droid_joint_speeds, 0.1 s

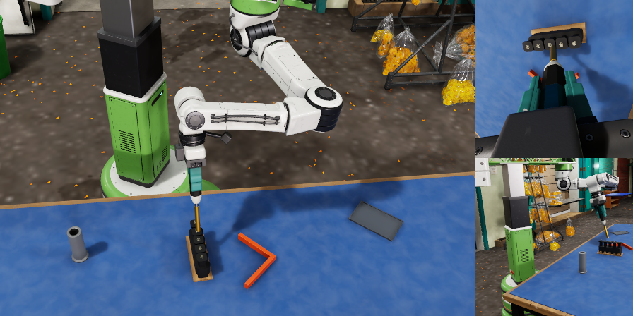R joints 37 88 84 114 -74 -97 -2, 340 -443 257, 15 -23 -96, -53 80 -27, 30. Torso joints 426. Base. Camera 751 -1339 1275, -23 69 -68, 93 36 5

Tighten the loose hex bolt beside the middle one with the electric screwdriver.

[-0.03, -0.12, -0.14, -0.63, -0.50, -0.04, 0.60, 1.00, -0.022, 0.000, 0.000, 0.00]
